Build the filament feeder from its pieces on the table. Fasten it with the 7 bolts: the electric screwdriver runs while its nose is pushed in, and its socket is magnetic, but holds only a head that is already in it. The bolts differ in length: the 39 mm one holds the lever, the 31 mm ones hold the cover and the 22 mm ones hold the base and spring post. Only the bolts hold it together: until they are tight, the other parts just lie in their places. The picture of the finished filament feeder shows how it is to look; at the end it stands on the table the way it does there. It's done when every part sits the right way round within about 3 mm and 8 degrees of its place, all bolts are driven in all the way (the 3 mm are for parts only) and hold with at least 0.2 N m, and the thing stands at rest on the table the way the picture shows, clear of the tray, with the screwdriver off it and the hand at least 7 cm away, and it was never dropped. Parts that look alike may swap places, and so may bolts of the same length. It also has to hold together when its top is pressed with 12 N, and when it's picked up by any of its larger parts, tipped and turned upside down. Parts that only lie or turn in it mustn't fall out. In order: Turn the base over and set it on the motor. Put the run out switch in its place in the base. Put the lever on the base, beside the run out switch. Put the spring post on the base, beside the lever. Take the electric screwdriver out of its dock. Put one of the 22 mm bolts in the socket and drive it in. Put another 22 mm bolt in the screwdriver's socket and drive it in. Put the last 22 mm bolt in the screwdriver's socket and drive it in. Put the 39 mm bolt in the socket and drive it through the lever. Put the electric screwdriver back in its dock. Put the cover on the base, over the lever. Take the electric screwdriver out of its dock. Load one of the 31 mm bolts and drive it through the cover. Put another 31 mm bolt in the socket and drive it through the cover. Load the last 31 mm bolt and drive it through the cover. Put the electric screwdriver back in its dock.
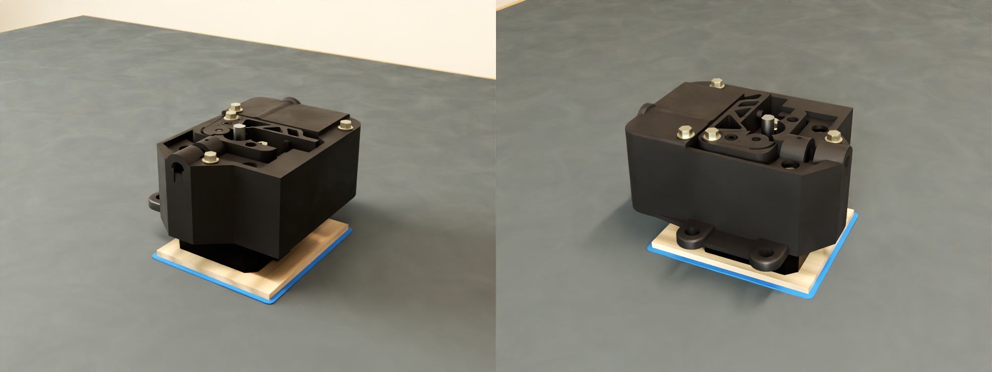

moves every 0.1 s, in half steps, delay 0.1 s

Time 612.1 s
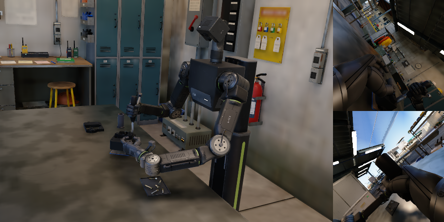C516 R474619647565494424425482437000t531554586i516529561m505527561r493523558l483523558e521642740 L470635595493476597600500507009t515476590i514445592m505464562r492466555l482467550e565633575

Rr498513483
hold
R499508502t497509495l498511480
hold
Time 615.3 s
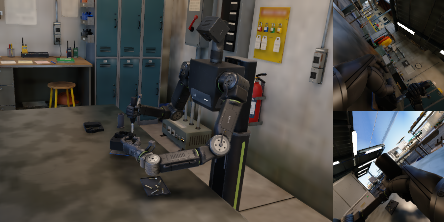C516 R474620647565494424425482437000t531554586i516529561m504527561r493523558l482523558e523644737 L470635595493476597600500507009t515476590i514445592m505464562r492466555l482467550e565633575

hold
Rr498513484
Rl499512480
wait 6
Re513508482
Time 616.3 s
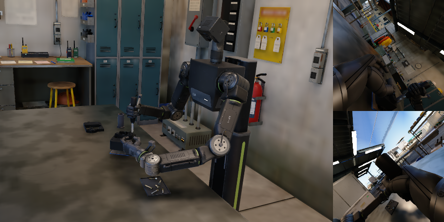C516 R474620647565494424425482437000t531554586i516529561m505527561r493524559l483523558e523644737 L470635595493476597600500507009t515476590i514445592m505464562r492466555l482467550e565633575

hold
hold
R499504502l498511480
R499496502r498513483
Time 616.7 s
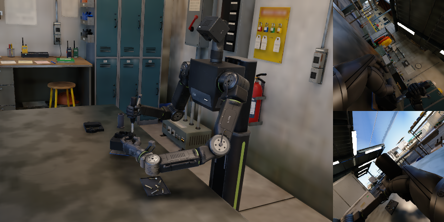C516 R474620647565494424425482437000t531554586i516529561m505527561r493524559l483523558e524644735 L470635595493476597600500507009t515476590i514445592m505464562r492466555l482467550e565633575

R499484502
R499470502
R500458500
R500448500
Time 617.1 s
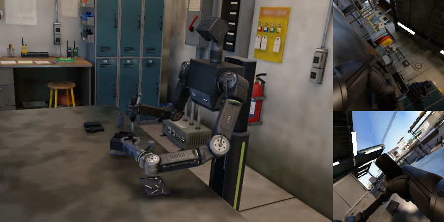C516 R473618647565493424424482437000t531554586i516529561m505527561r492523558l482523558e523644735 L469636595493476597600500507009t515476590i514445592m505464562r492466555l482467550e565633575

R503450499t497509495
R502466501
R502480501
R502492501r499513483
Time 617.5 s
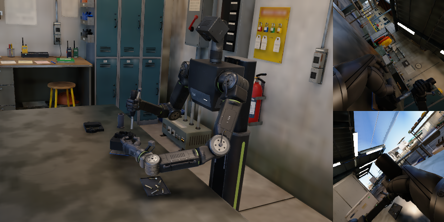C516 R473611647565493425425481437000t531554587i516529561m505527561r492523558l482523558e520643736 L470635595493476597600500507009t515476590i514445592m505464562r492466555l482467550e566633575

hold
R502498501500500500500
hold
Rl499512480
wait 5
Rt498509493
hold
hold
hold
hold
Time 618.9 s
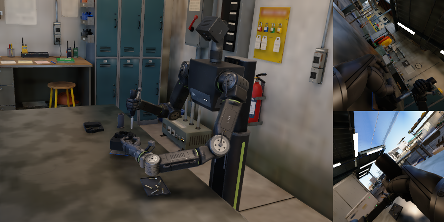C516 R473610647565492425425481437000t531554586i516529561m505527561r493524558l482523558e520643736 L470635595493476597600500507009t515476590i514445592m505464562r492466555l482467550e566633575

hold
Rt498508495
hold
hold
hold
hold
hold
hold
hold
hold
hold
hold
hold
hold
hold
Rl498511480
hold
Rr498513483
hold
hold
Rt497509495
Rl499512480
hold
hold
hold
hold
hold
hold
hold
hold
hold
Rt498509494i502508481r499513483
hold
hold
hold
hold
hold
hold
hold
hold
Ri501509481
hold
hold
hold
hold
hold
hold
hold
hold
hold
hold
hold
hold
Rr498513483
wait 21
Rr499513483
hold
hold
hold
Ri501509481
hold
hold
Lt500499500i500501500
L507502495494500499500t500498500
L513506486487498496500t500495499i501505498m500500499l500500499
L523510476477496493500t501489496i502511495m500500498r500500498l500500498
R504498500t498509494 L530514466467494491500t502485493i503515492m500500497l501500498
L535516459460494492500t502487493m500500497r500500497l501500498e545470448
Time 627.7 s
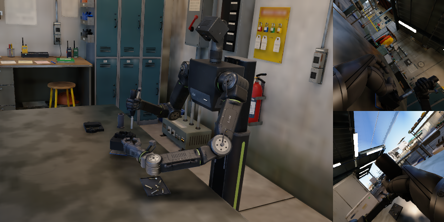C516 R473610647565492425425481437000t531554586i516529561m505527561r493524558l482523558e520643736 L470636594492481598600499508005t515473590i515448591m505464561r492466555l482467550e568632573

L538518458456494490500t501491496i501507497m500500497l501500498
R502498501502500501500 L539518457454494489500t499506503i499494505m500500499r500500499l500500499
L539518457454494489500t499507503m500500504r500499503l500500502
L539518457454494489500
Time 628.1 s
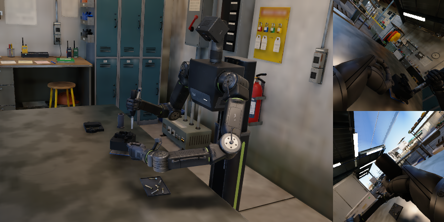C516 R473610646565492425425481437000t531554586i516529561m505527561r493524558l482523558e520643736 L477641586488507599599495513000t516465588i518456588m505463558r492466552l483467547e576627564

L537518456454494489500r500500502l500500502
L539516457454494489500t500501501r500501501l500500501
L538516458454494489500l500500501
L540518459454494489500
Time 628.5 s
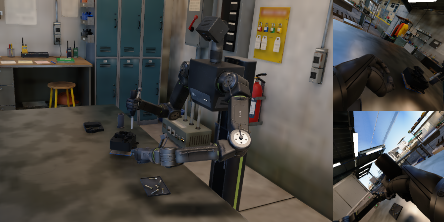C516 R473610646565493425425482437000t531554586i516529561m505527561r493524558l482523558e520643736 L483645578485534593598493518002t515472590i516450592m505464562r492466555l482467549e584620557

L537518460454494489500
Rr498513483 L538518458454494489500
L534518457454494489500
L535520459455494487500
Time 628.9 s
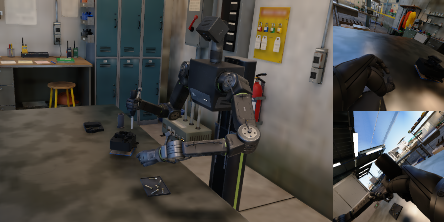C516 R473610646565493425425482437000t531554586i516529561m505527561r493524558l482523558e520643736 L489649571485558580597492524002t515472590i516450592m505463562r492467555l482467550e591612552

L535520459455494487500
L537520460454494489500
L537520460452494488500
L536520462452494488500
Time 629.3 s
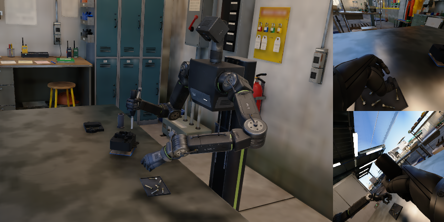C516 R473610646565493425425482437000t531554586i516529561m505527561r493523558l482523558e520643736 L495654563487578562595492530002t515471590i516450592m505463562r492467555l482467550e596605548

L536520462454494489500
L536520462454494489500
L536522462454494489500e514478494
L536522462455494487500
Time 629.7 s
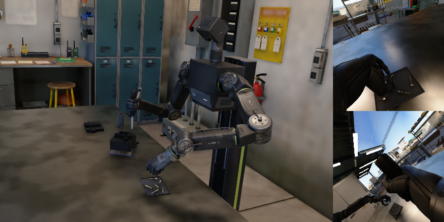C516 R473610646565493425425482437000t531554586i516529561m505527561r493523558l482523558e520643736 L501658556491592538594495535002t515471590i516450592m505463562r492467555l482467550e600600547

L534522461455494487500
L531528464456494490500
L528536469460494492500
L521546479470496492500
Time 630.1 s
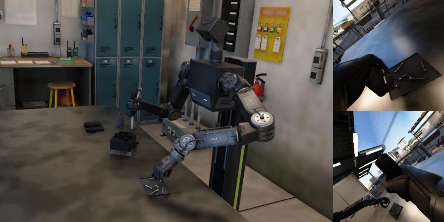C516 R473610646565493425425482437000t531554586i516529561m505527561r493523558l482523558e520644736 L506663548497599513592498539002t515471590i516450592m505463562r492467555l482467550e602598546

L512548488
L506540496
hold
Rt497509495
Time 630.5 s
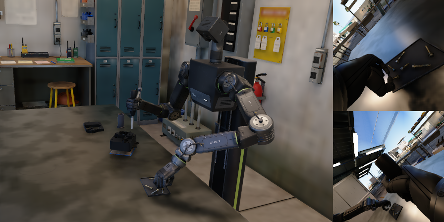C516 R473610646565493424425482437000t531554586i516529561m505527561r493523558l482523558e520643736 L509671545500600501591500541002t515471590i516450592m505463562r492467555l482467550e602601548

hold
hold
hold
hold
hold
hold
hold
hold
Rr499513483
hold
Rt498509494
hold
hold
hold
Rt498509494
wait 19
Rr498512482
hold
hold
hold
hold
Rt497509495
hold
hold
Rr499513483
hold
hold
hold
hold
Rt498509494
hold
Rr498513483
Rt498509494
hold
hold
hold
Ri502508481
L501500503
L501504503497496501500
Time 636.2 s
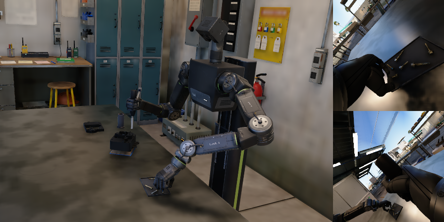C516 R473610646565493425425482437000t531554586i517529561m505527561r493523558l482523558e520643736 L509672545500600501591500541002t515471590i516450592m505463562r492467555l482467550e602602548

L501508503497494501500
L502510501
L502510501500496500500
L502510501
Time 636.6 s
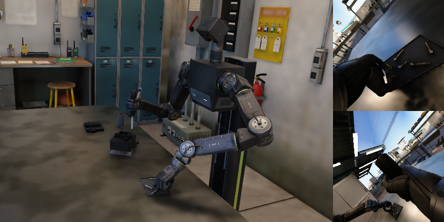C516 R473610646565493425425482437000t531554586i517529561m505527561r493523558l482523558e520643736 L509673545500600500590500543002t515471590i516450592m505463562r492467555l482467550e601603548

L502512501
L502510501
L502510501
Ri501509481r499513484 L501506503
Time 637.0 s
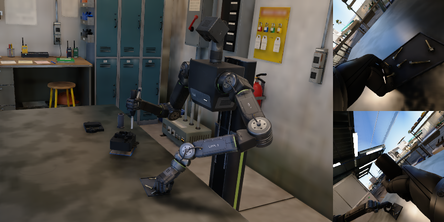C516 R473610646565493425425482437000t531554586i517529561m505527561r493523558l482523558e520643736 L509675545500600500590500544002t515471590i516450592m505463562r492467555l482467550e601605549

L501504503
L501498503
Li499500500
hold
L502498501i499499500
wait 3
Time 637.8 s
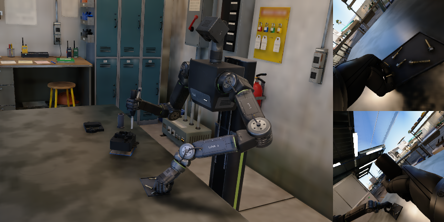C516 R473610646565493425425482437000t531554586i516529561m505527561r493524558l482523558e520644736 L509676545500600500590500544002t515471590i515449591m505463562r492467555l482467550e601605549

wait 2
Lt500498500i500502500
Lt500498499i500502499
Lt500493497i501506497m500500499r500499498l500500499
Lt501488494i502511494m500500497r500500497l500500498
Rt497509494 L501500503t502485491i503513492
Lt502487492m500500497r500500498l501500498
L501502503t502488493i502511494m500500497r500500498l501500498
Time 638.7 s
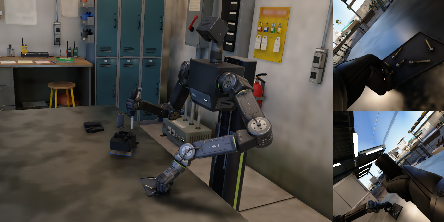C516 R473610646565493425425482437000t531554586i516529561m505527561r493524558l482523558e520643736 L509676545500600500590500544000t515467589i516454590m506463560r492466553l482467548e601605549

Lt501492497i502509496r500500498
Lt501494498i501507497m500500497r500500498l500500498
Lt501496498i501506497r500500498l500500498
Rr498513483 Lt501495498m500500498r500500498
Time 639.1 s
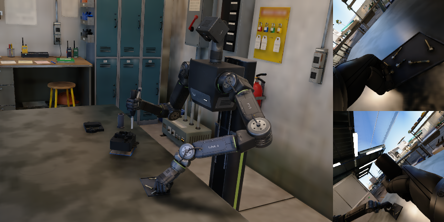C516 R473610646565493425425482437000t531554586i516529561m505527561r493524558l482523558e520643736 L509676545500600500590500544000t515466589i516454590m506463556r492466551l483467546e601605549

Lt501490495i502511494m500499498r499499498
Lt502488493i503513492l500499499
Lt502487492i503514491
Lt503486492m500500499r500499499l500499499
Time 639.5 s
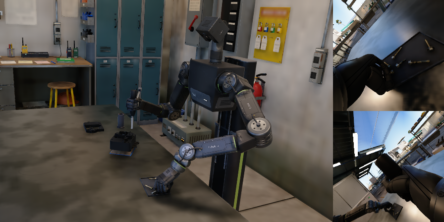C516 R473610646565493425425482437000t531554586i516529561m505527561r493523558l482523558e520643736 L509676545500600500590500544000t515465589i516454590m506463554r492466548l482467544e601605549

Ll500499499
Lr500499499
Lr500499499
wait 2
Lt503487493
Le508526515
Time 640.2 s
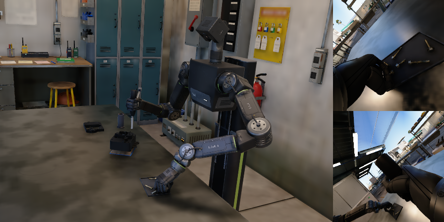C516 R473610646565493425425482437000t531554586i516529561m505527561r493523558l482523558e520643736 L509676545500600500590500544000t515465589i516454590m506463553r492464547l482465543e601605549

Rt498509495
hold
hold
hold
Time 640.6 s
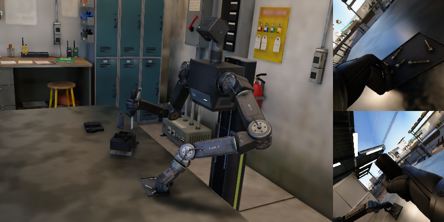C516 R473610646565493425425482437000t531554586i516529561m505527561r493523558l482523558e520643736 L509676545500600500590500544000t515465589i516454590m506463553r492464547l482465543e602608551

hold
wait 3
Rr499513483
Ri501509481 L503492499
L502480501i503514490
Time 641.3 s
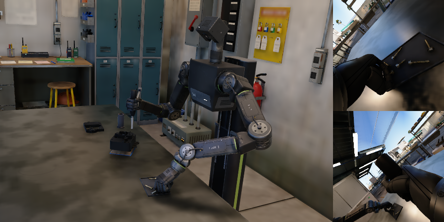C516 R473610646565493425425482437000t531554587i516529561m505527561r493523558l482523558e520643736 L509676545500600500590500544000t515465589i516454590m506463553r492464547l482465543e602608551

L497466505504500502500
Rt498510493 L490456515511500505500
L483458525522500510500
L477464533532500516500
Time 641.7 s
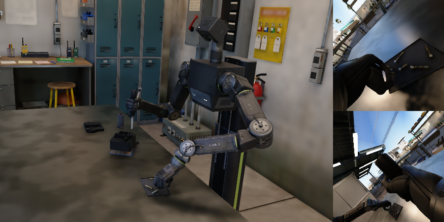C516 R473610646565493425425482437000t531554586i516529561m505527561r493523558l482523558e520643736 L508671546498600503590500544000t515465589i516454591m506463553r492464547l482465543e602606550

L470472539540500519500
L468474542541500520500
L466476543542500523500
L466476543542500523500
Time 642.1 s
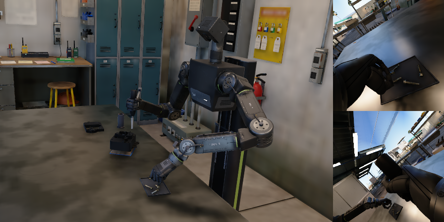C516 R473610646565493425425482437000t531554586i516529561m505527561r493523558l482523558e520643736 L503666553488596525590499544000t515465589i516454591m506463553r492464547l482465543e602605549

L467478542542500523500
L467478542543500521500
Rt497509494 L467478544543500521500
L467478544543500521500
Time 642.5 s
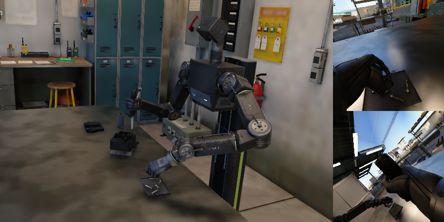C516 R473610646565493424425482437000t531554586i516529561m505527561r493523558l482523558e520643736 L497662560478587545590500544000t515465589i516454591m506463553r492464547l482465543e601606550

R503490488 L469478545541500520500
R509482469502496501500 L469478545541500520500
R510470443502494501500 L467476544541500522500
R513460422500492500500 L465476541542498523500
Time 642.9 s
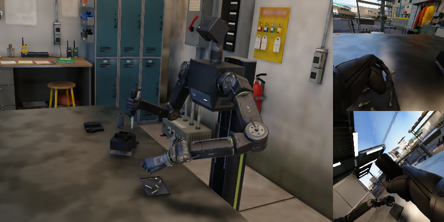C516 R474609643566493425425482436000t530554586i516529561m505527561r493523558l482523558e519643735 L490658569468568566590499544000t515465589i516454591m506463553r492464547l482465543e599611552

R511452408500492500500 L464478542543498521500
R513448400502490501500 L465478545543500521500
R510444396502490501500 L466480548543500521500
R512442397502490501500r498513483l498511480 L466480548542500523500
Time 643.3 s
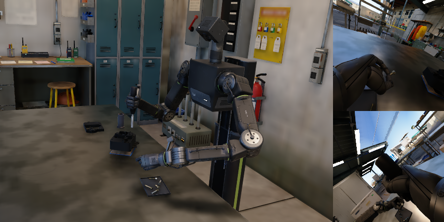C516 R476603630570492429429482432000t530554586i516529561m505527561r493523558l482523558e510642725 L485654575462548579590499544000t515465589i516454591m506463553r492464547l482465543e596620557

R513442395502492501500 L467480546542498523500
R513442395502492501500 L467480546543498521500
R515442392502492501500e437456418 L466480548541500520500
R516442390502492501500e429442426 L465480550541500520500
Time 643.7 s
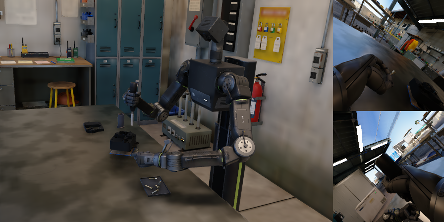C516 R478592610575493434434483427000t530554586i516529561m505527561r493523558l482523558e500638711 L478649584457519588590500544000t515465589i516454591m506463553r492464547l482465543e591631567

R516446390502492501500e422428436 L465480550541500520500
R515448396502492501500l499512479e426418442 L468482549541500520500
R511462414502494501500e445430449 L473484542536500517500
R508478437502496501500 L479488534529498514500
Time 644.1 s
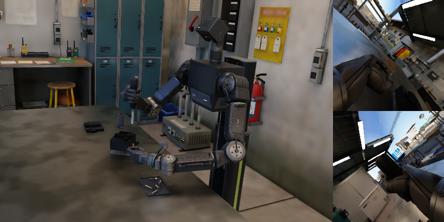C516 R480584591579493439439483423000t530554586i516529561m505527561r493523558l482523558e489628699 L472645592457492590590499544000t515465589i516454591m506463553r492464547l482465543e584640579

R505490462 L487490523518498509500
L494494513
hold
hold
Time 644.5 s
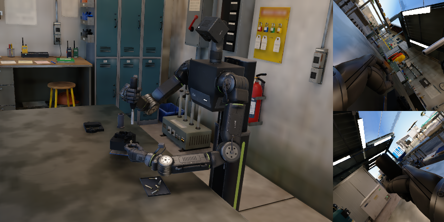C516 R481582585580493440440483422000t530554586i516529561m505527561r493523558l482523558e485622693 L469644595456481588590499544000t515465589i516454591m506463553r492464547l482465543e580643586

Rt498509495
hold
Li503514489
Rt498509494
hold
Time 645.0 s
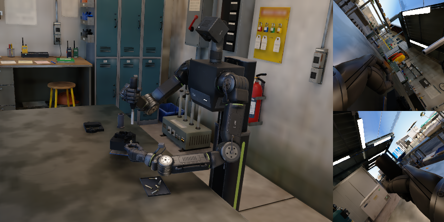C516 R481582585579493440439483422000t531554587i516529561m505527561r493523558l482523558e485622693 L469644595456481588590499544000t515465589i516454591m506463553r492464547l482465543e580643586

hold
hold
Rl499512480
Lt503487493
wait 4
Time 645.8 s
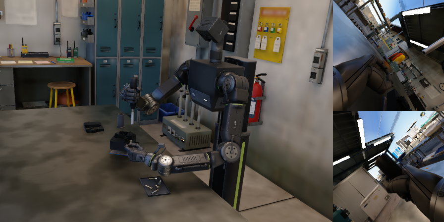C516 R481582585579493440439483422000t531554586i516529561m505527561r493523558l482523558e485622693 L469644595456481588590499544000t515465589i516454591m506463553r492464547l482465543e580643586

hold
hold
Rr499513484
hold
hold
hold
hold
hold
hold
hold
hold
hold
hold
Ri502508481
hold
hold
Rr498513483
hold
hold
hold
hold
hold
hold
hold
Ri501509481
hold
hold
hold
Rm500511485
hold
hold
hold
hold
Rl498511480
hold
hold
hold
Rt497509494
hold
Rl499512480
hold
Rr499513483
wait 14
Li503514488
hold
Lt502488493
hold
hold
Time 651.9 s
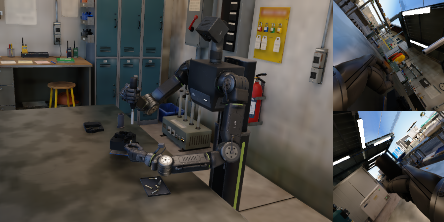C516 R481582585579493440439483422000t531554587i516529561m505527561r493524558l482523558e485622693 L469644595456481588590499544000t515465589i516454591m506463553r492464547l482465543e580643586

hold
hold
hold
hold
Rr498513484
hold
hold
hold
hold
hold
Rt498509495
hold
Lt502488494
Rl499512480
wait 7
Rt498509493
hold
Rr499513483
hold
hold
hold
Rt498508495m499511485
hold
hold
hold
Ri501509481r498513483
Rt497508495
hold
hold
hold
Rl498511480 Li503515488
hold
Rm500511485
hold
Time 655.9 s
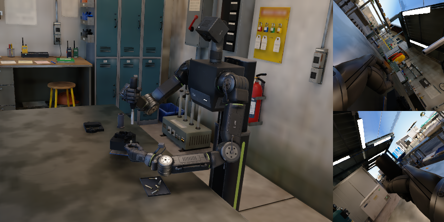C516 R481582585579493440439483422000t530554585i516529561m504527561r493523558l482523558e485622693 L469644595456481588590499544000t515465590i516455591m506463553r492464547l482465543e580643586

hold
hold
Rl499512480
hold
hold
hold
hold
hold
hold
hold
hold
Rm500511485
hold
hold
Rl499512480
hold
hold
hold
Rr499513483
hold
hold
hold
hold
Rt498508495
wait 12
Ri502508481
hold
hold
hold
hold
hold
Li503515487
Rr498513483l498511480
hold
hold
hold
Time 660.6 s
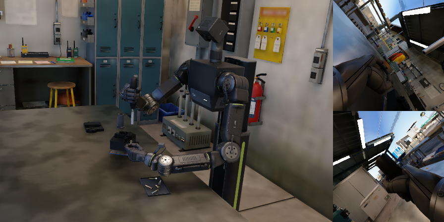C516 R481582585579493440439483422000t531554585i516529561m505527561r493524558l482523558e485622693 L469644595456481588590499544000t515465590i516455591m506463553r492464547l482465543e580643586

Rl499512480
Ri501509481
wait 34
Rr499513484
hold
hold
hold
hold
hold
hold
hold
hold
hold
Lt502488495
hold
hold
hold
Rm500511486
Rr498513483
hold
hold
hold
hold
hold
Rm500511485
hold
hold
hold
Ri501509481
hold
hold
hold
hold
hold
Rm499511485
hold
hold
hold
hold
Rm500511485
hold
hold
hold
hold
hold
Rr499513483
hold
hold
Rl499512480
hold
hold
hold
hold
hold
hold
hold
hold
hold
hold
hold
hold
hold
hold
hold
Rm500511484
hold
hold
hold
Rr498513483
hold
hold
Rl498511480
hold
hold
hold
Rm500511485
hold
Rl499512480
hold
hold
hold
hold
hold
Li504515486
hold
Lt502490495i503514487
